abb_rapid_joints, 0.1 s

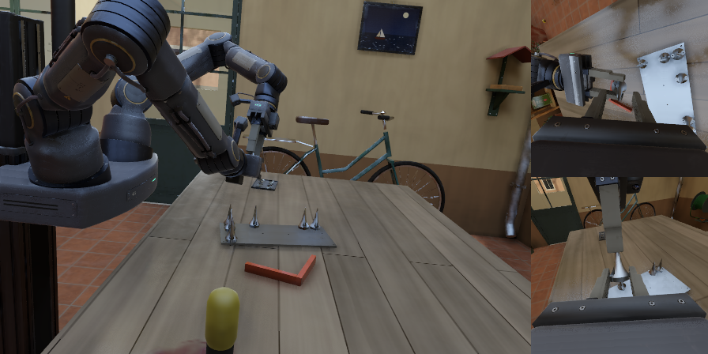R joints 35 55 38 118 70 23 -159, 437 11 199, 22 93 -31, 97 -23 0, 32. L joints 30 48 58 100 -31 56 25, 443 41 239, -11 -53 -84, 20 81 -55, 44. Torso joints 548. Base. Camera 509 -964 415, -3 97 -23, 99 5 9
T_ROB_R: MoveAbsJ [34.8,55.3,38.4,118.3,69.7,23.2,-158.8], vmax, fine, tool0;
T_ROB_R: g_MoveTo 31.9;
T_ROB_L: MoveAbsJ [29.9,48.0,58.5,100.4,-31.2,56.0,25.2], vmax, fine, tool0;
T_ROB_L: g_MoveTo 44.0;
Set_torso [548.4];
Set_base [0.0,0.0,0.0];

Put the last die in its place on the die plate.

T_ROB_R: MoveAbsJ [34.9,55.5,38.4,118.3,69.7,23.2,-158.9], vmax, fine, tool0;
T_ROB_R: g_MoveTo 0.5;
T_ROB_L: MoveAbsJ [28.2,51.0,56.7,101.8,-34.3,52.0,27.3], vmax, fine, tool0;
Set_torso [549.3];
Set_base [0.1,-0.1,0.0];
